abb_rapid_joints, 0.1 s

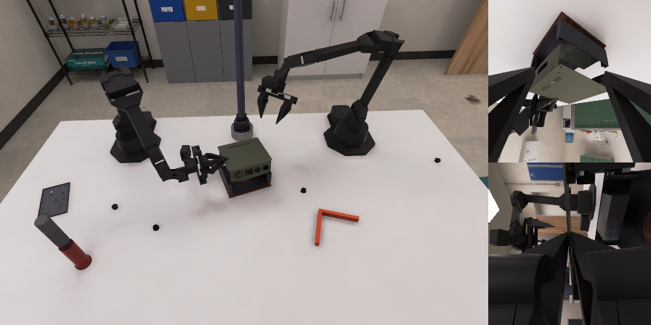R joints 36 26 116 102 79 124, 295 -62 136, -33 94 -1, 7 1 -100, 1. L joints 93 -10 115 -34 59 69, 137 104 190, 46 -34 -82, 60 80 1, 66. Camera 974 6 810, -70 0 -71, 2 100 -2
T_ROB_R: MoveAbsJ [35.5,25.7,115.6,102.4,79.5,123.6], vmax, fine, tool0;
T_ROB_R: g_MoveTo 0.9;
T_ROB_L: MoveAbsJ [93.2,-9.8,114.6,-33.5,59.2,69.2], vmax, fine, tool0;
T_ROB_L: g_MoveTo 65.9;

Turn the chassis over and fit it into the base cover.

T_ROB_R: MoveAbsJ [35.5,26.3,115.7,102.5,79.8,123.1], vmax, fine, tool0;
T_ROB_R: g_MoveTo 0.0;
T_ROB_L: g_MoveTo 65.8;
